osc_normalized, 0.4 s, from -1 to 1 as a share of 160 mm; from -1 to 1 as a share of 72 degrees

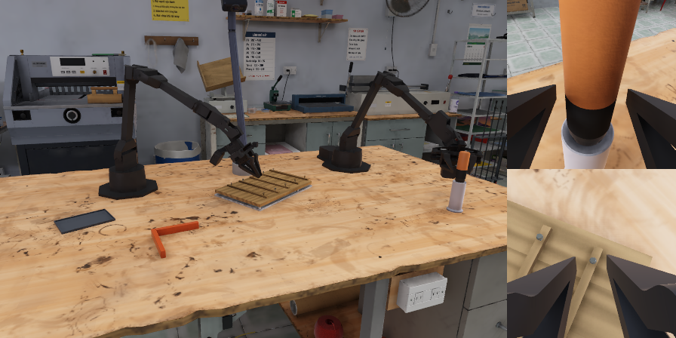R 336 -65 861, 35 47 -81, 82 -57 3, 20. L 599 524 890, 76 -55 -34, -59 -81 1, 45. Camera 1417 -471 1230, -90 33 -29, 34 94 1

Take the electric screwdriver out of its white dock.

[0.000, 0.000, 0.000, 0.000, 0.000, 0.000, 0.40, 0.033, -0.015, 0.006, -0.001, -0.005, 0.002, -0.47]
